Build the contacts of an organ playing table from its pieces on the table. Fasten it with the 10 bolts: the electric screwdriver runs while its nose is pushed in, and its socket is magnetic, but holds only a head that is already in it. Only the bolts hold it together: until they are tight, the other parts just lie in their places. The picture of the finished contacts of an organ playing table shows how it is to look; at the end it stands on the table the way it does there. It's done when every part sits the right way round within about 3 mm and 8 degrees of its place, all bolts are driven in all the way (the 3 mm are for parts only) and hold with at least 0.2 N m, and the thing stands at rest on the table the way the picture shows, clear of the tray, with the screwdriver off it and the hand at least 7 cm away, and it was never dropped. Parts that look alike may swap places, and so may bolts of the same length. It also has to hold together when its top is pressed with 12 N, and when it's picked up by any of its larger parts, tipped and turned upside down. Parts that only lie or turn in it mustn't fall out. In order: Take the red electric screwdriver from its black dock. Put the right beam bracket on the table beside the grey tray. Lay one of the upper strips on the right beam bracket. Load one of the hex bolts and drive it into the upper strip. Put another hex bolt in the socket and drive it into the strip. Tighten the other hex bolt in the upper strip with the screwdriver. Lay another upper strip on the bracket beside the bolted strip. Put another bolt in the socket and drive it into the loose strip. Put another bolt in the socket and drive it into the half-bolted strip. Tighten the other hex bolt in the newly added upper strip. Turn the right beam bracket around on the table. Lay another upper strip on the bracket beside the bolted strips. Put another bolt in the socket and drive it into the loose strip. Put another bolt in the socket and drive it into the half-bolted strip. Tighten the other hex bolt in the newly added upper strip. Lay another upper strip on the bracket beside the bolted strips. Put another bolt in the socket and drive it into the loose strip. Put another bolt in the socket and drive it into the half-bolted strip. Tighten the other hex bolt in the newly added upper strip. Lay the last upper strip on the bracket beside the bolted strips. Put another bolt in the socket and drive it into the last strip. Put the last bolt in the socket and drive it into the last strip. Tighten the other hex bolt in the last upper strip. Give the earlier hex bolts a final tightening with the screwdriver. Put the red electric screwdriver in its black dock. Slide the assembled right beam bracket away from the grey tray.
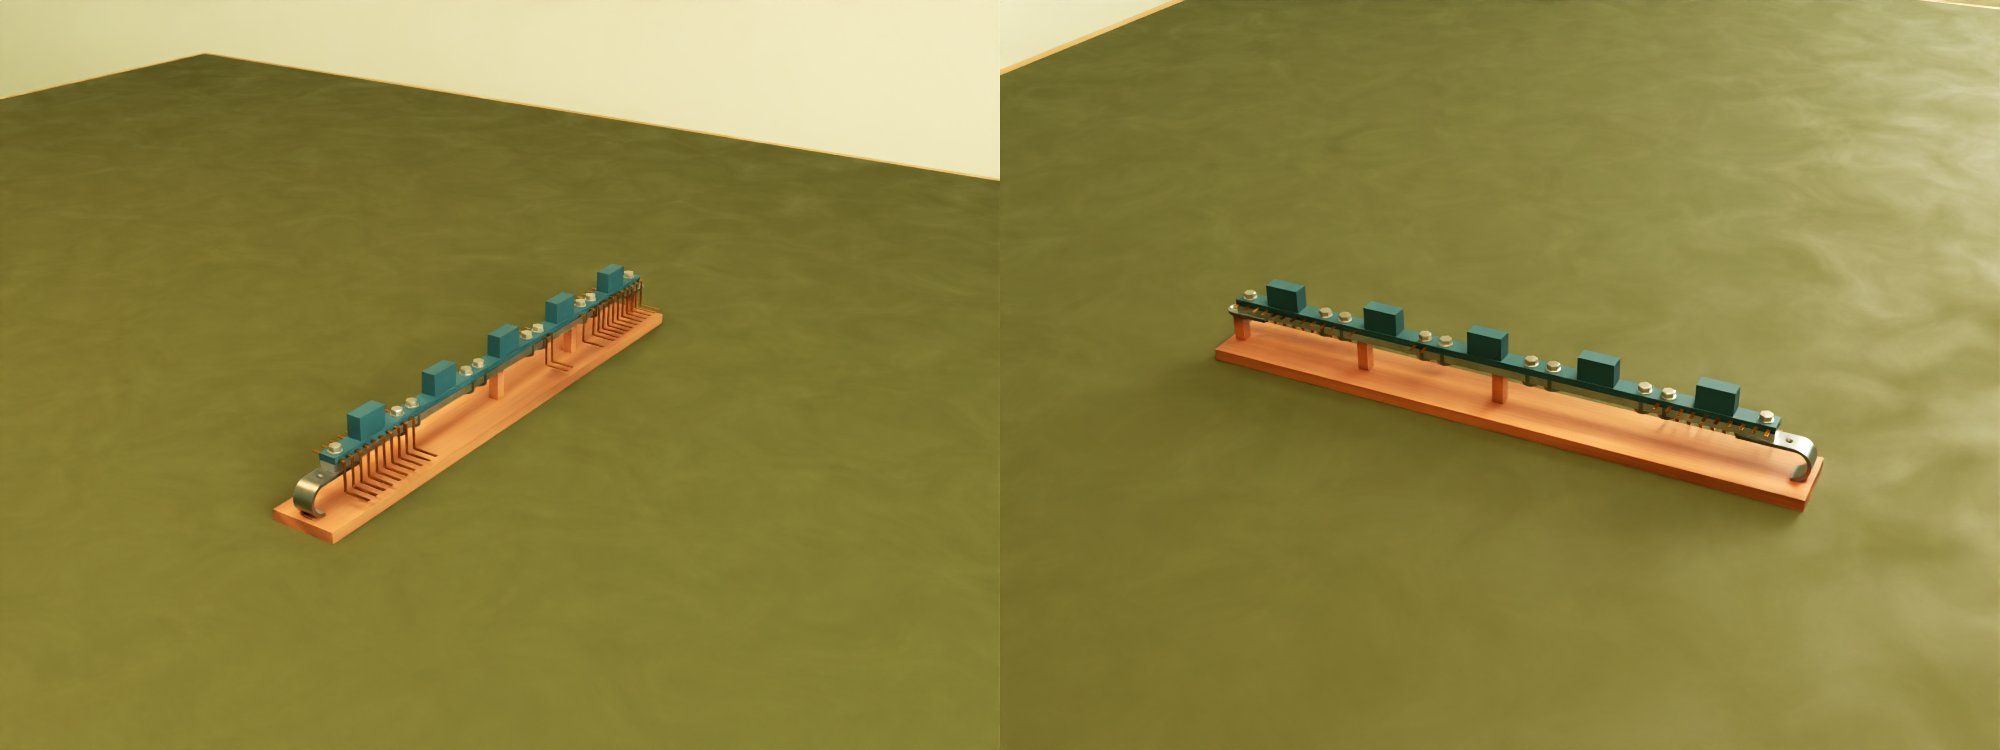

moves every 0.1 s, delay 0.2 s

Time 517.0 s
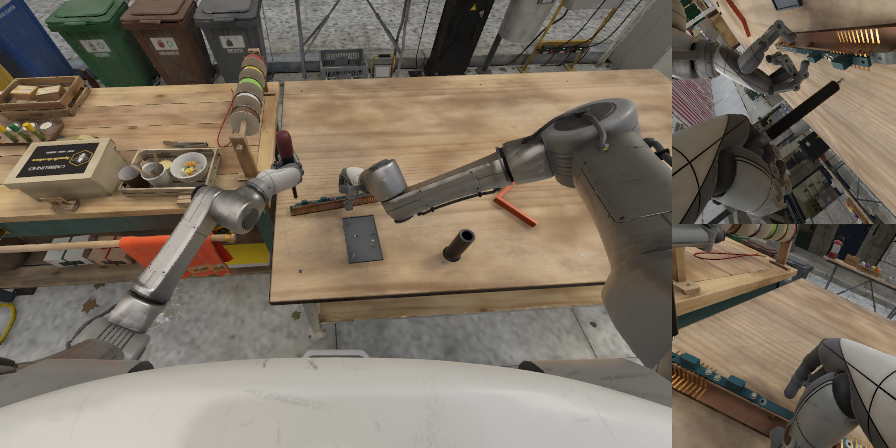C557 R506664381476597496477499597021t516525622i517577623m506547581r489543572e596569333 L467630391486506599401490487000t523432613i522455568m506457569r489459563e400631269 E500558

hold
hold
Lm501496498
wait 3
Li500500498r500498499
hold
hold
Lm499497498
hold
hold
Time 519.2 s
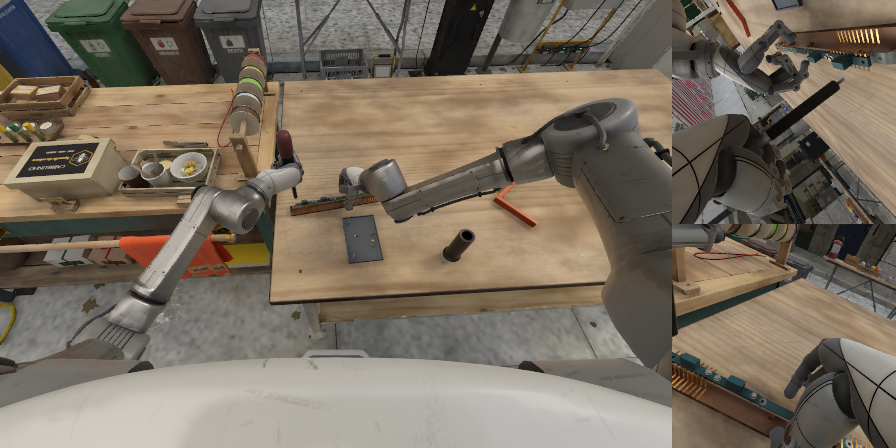C557 R506664381476597496477499597021t516525622i517577623m506547581r489543572e596569333 L467630391486506599401490487000t523432613i522455568m505457569r489459563e400631269 E500558

hold
hold
Li500500499
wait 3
Lm499497498
hold
Lr499499498
hold
hold
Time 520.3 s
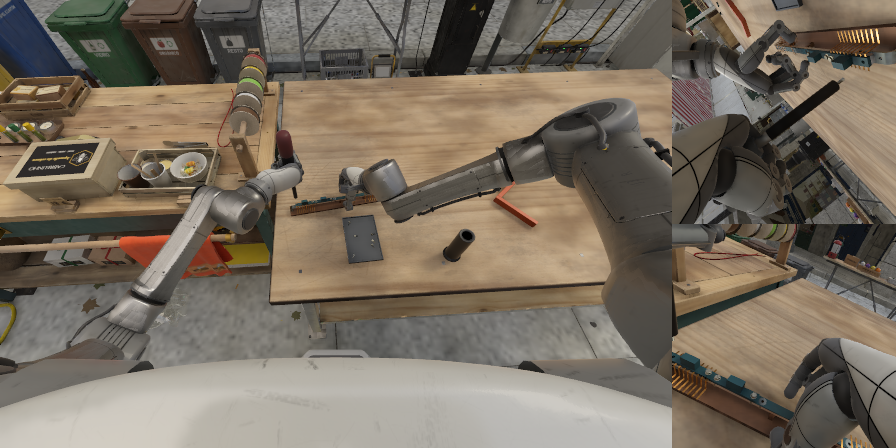C557 R506664381476597496477499597021t516525622i517577623m506547581r489543572e596569333 L467630391486506599401490487000t523432613i522455568m506457569r489459563e400631269 E500558

Lr500498498
hold
hold
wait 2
Lm501496498
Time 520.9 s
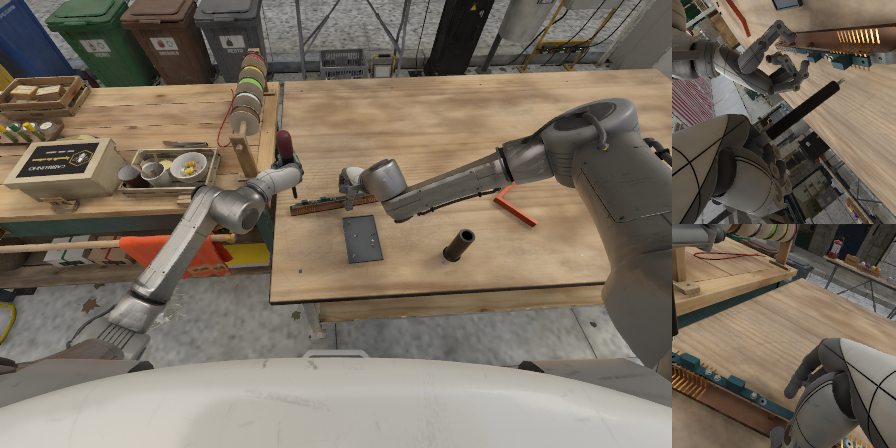C557 R506664381476597496477499597021t516525622i517577623m506547581r489543572e596569333 L467630391486506599401490487000t523432613i522455568m505457569r489459563e400631269 E500558

hold
Lr500498499
hold
hold
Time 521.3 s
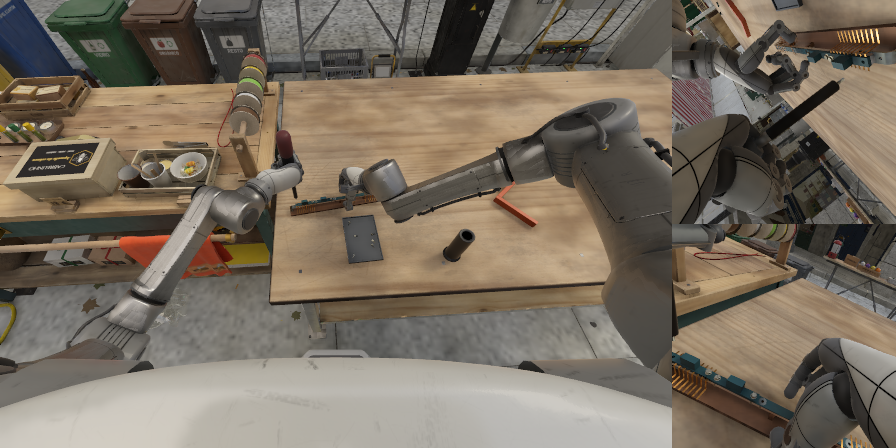C557 R506664381476597496477499597021t516525622i517577623m506547581r489543572e596569333 L467630391486506599401490487000t523432613i522455568m506456569r489459563e400631269 E500558

hold
hold
hold
Lm499497497
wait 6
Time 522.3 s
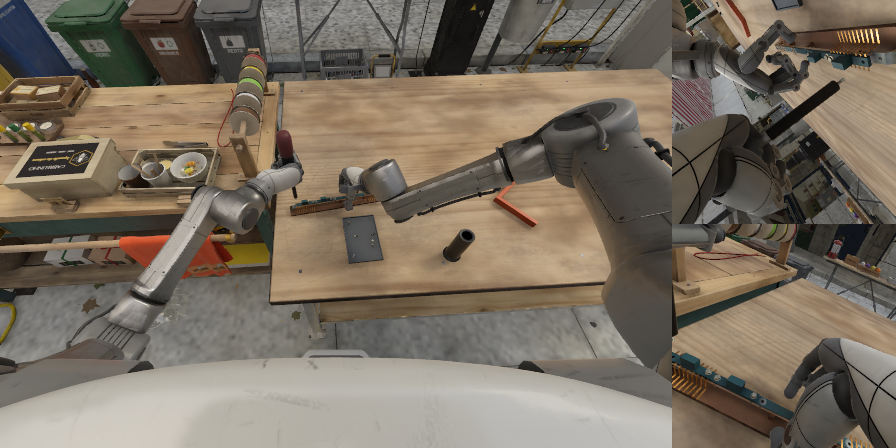C557 R506664381476597496477499597021t516525622i517577623m506547581r489543572e596569333 L467630391486506599401490487000t523432613i522455568m505457569r489459563e400631269 E500558

hold
Lr500499498
hold
Lm501496498
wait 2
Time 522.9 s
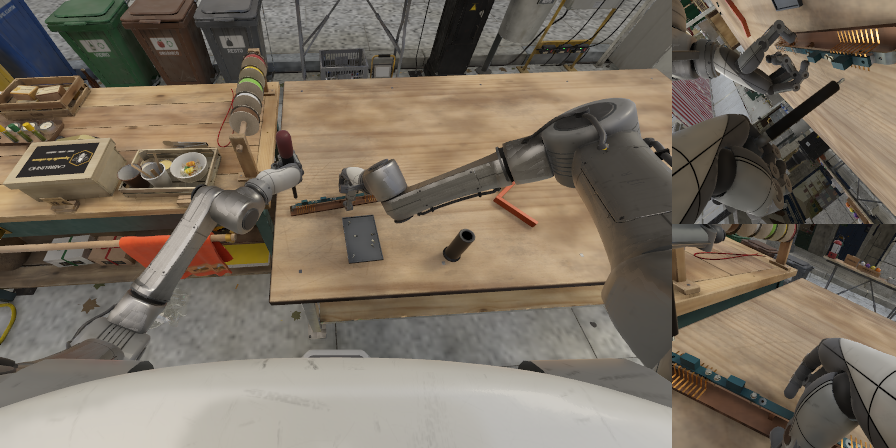C557 R506664381476597496477499597021t516525622i517577623m506547581r489543572e596569333 L467630391486506599401490487000t523432613i522455568m506457569r489460563e400631269 E500558

hold
hold
Lr500498499
hold
Lm499497498
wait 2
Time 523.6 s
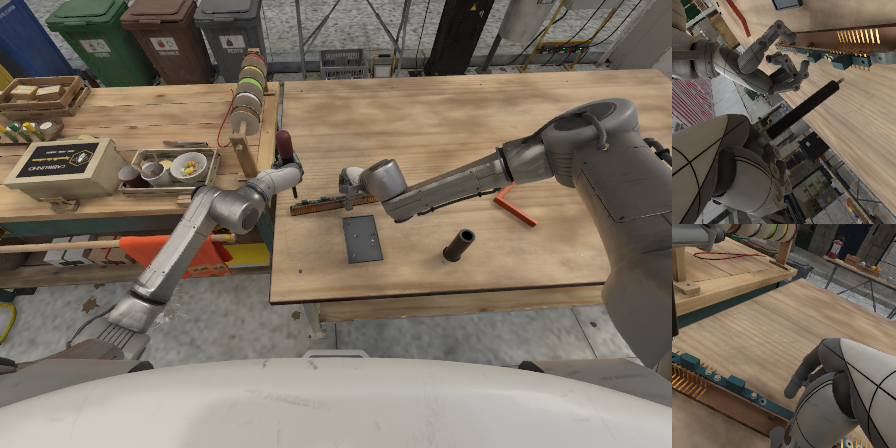C557 R506664381476597496477499597021t516525622i517577623m506547581r489543572e596569333 L467630391486506599401490487000t523432613i522455568m506456569r490459563e400631269 E500558

hold
hold
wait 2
Lm500497497
hold
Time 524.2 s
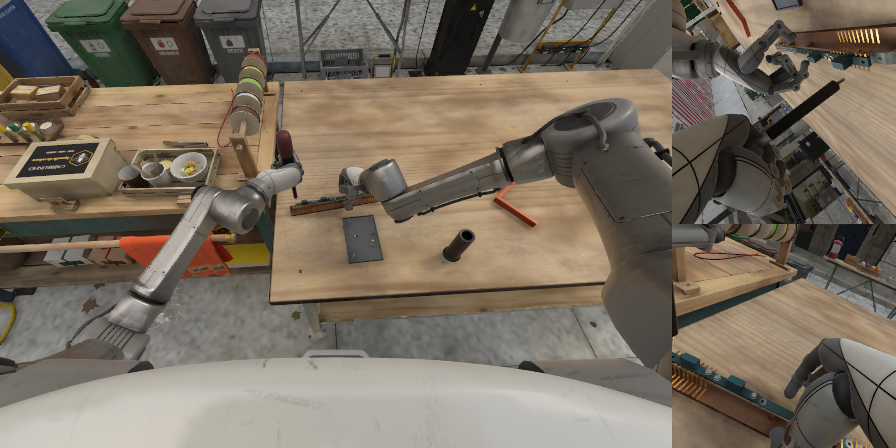C557 R506664381476597496477499597021t516525622i517577623m506547581r489543572e596569333 L467630391486506599401490487000t523432613i522455568m506457569r490459563e400631269 E500558

hold
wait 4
Lm501496498r499499498
hold
hold
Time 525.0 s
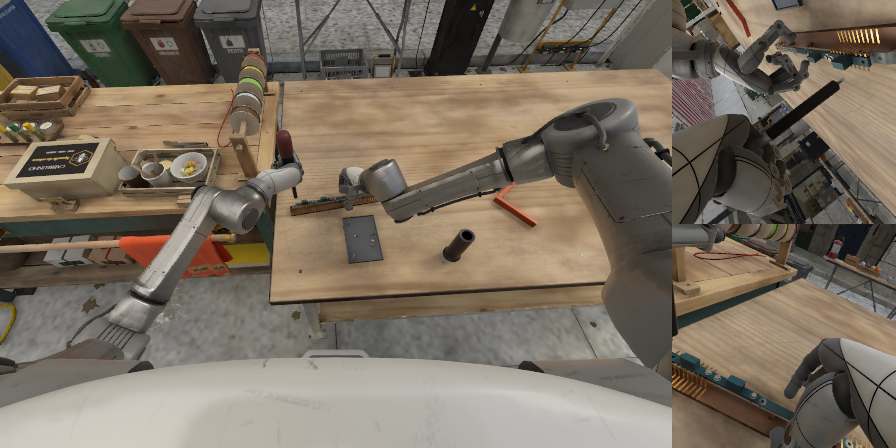C557 R506664381476597496477499597021t516525622i517577623m506547581r489543572e596569333 L467630391486506599401490487000t523432613i522455568m506457569r490459563e400631269 E500558

hold
hold
Lr500498499
Lm499497497
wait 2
